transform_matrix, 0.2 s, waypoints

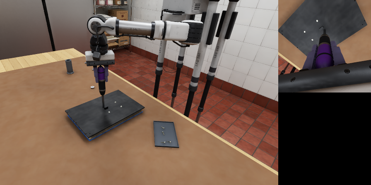R 771 60 186, 0 1 -100, 91 -41 0, 29. Base. Camera 1101 641 529, -59 -61 -52, -74 67 6
matrix: 0.409 0.912 0.003 0.771 0.912 -0.409 0.006 0.060 0.006 0.000 -1.000 0.186; gripper: 0.029
base: 0.000 0.000 0.000

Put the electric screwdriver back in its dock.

matrix: 0.410 0.912 0.002 0.771 0.912 -0.410 0.009 0.060 0.008 -0.002 -1.000 0.190; gripper: 0.000
